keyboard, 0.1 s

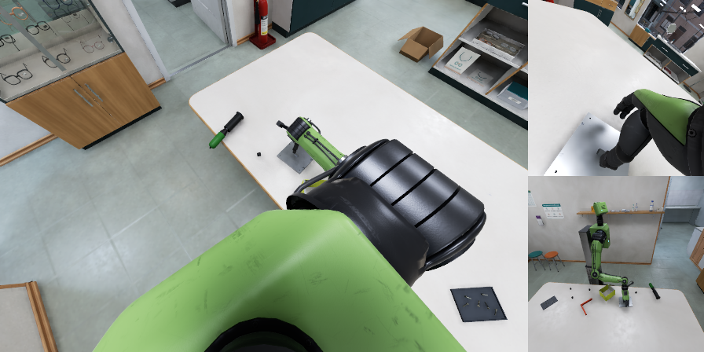R 165 721 472, -6 100 -6, 68 8 73, 76, tips 15 2 124, 24 93 126, 6 92 125, -10 40 66. Base. Head -35 66. Camera 1543, 0 91 41, 100 0 0

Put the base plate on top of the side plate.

> d1 f6 k1
